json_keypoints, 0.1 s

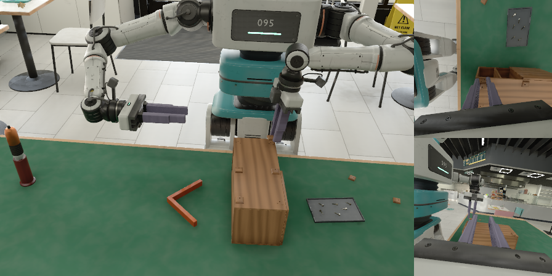R 387 -221 267, 0 100 0, 100 0 0, 34. L 314 57 170, -1 -10 -100, 97 24 -3, 20. Base. Camera 1275 -68 813, -82 -8 -57, -10 99 1
{"right": {"points": [386.9, -340.6, 266.8, 359.7, -220.7, 267.2, 413.3, -220.5, 267.0]}, "left": {"points": [315.0, 68.7, 289.1, 333.6, 61.6, 169.1, 294.9, 52.1, 170.3]}, "base": [0.0, 0.0, 0.000]}

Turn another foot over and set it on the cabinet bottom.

{"right": {"points": [386.9, -340.4, 266.9, 359.6, -220.5, 267.2, 413.2, -220.3, 267.0]}, "left": {"points": [313.5, 60.9, 281.7, 328.8, 59.9, 161.8, 298.8, 57.6, 161.7]}, "base": [-0.2, 0.0, 0.000]}
